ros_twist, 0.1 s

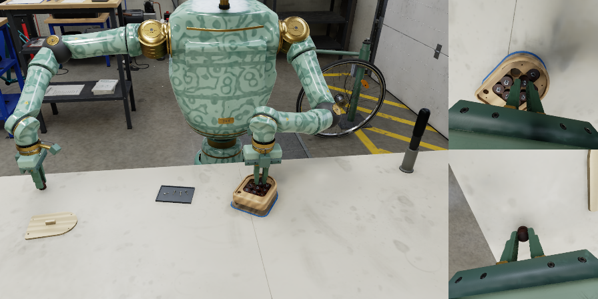R 336 -629 30, 0 0 -100, 100 0 0, 20. L 435 77 56, 0 0 -100, 0 100 0, 13. Camera 1355 -145 756, -84 10 -53, 11 99 0

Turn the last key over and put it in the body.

right_twist: {linear: {x: -0.003, y: -0.001, z: 0.027}, angular: {x: 0.00, y: 0.00, z: 0.00}}
right_gripper: {position: 0.013}
left_twist: {linear: {x: 0.004, y: -0.027, z: 0.061}, angular: {x: -0.31, y: -0.01, z: 0.00}}
left_gripper: {position: 0.018}
